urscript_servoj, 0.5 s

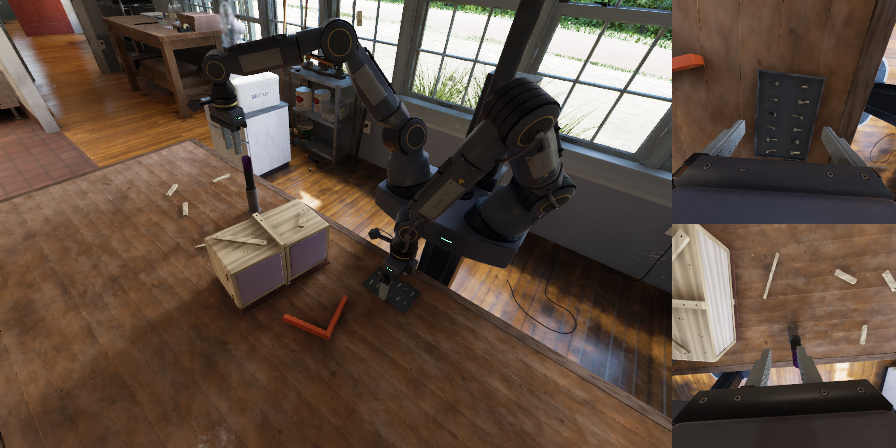R joints 23 30 -22 60 -5 79 -40, 452 -562 292, 0 0 -100, 0 -100 0, 36. L joints -32 58 -4 113 -37 24 -23, 355 1 38, 0 0 -100, -100 -2 0, 110. Torso joints 536. Base. Camera 900 206 725, -59 -47 -65, -65 76 5
servoj([0.3984, 0.5241, -0.3794, 1.0468, -0.0787, 1.3709, -0.7018]) # right
rq_move(172) # right
servoj([-0.5652, 1.0133, -0.0621, 1.9702, -0.6454, 0.4204, -0.3984]) # left
rq_move(0) # left
set_torso([0.536])
set_base([0.000, 0.000, 0.0000])

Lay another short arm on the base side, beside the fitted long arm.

servoj([0.3990, 0.5246, -0.3793, 1.0459, -0.0783, 1.3713, -0.7023]) # right
servoj([-0.4608, 0.7142, -0.1231, 2.0411, -0.4657, 0.5669, -0.3786]) # left
rq_move(172) # left
set_base([0.000, 0.000, -0.0001])
